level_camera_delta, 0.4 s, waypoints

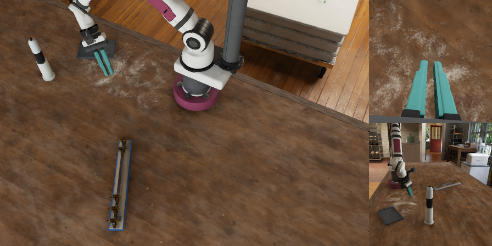R -290 1030 908, 30 86 -42, -95 25 -17, 9. Camera 1848, -1 84 55, 100 1 0

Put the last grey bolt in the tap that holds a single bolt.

R478507587528539514501
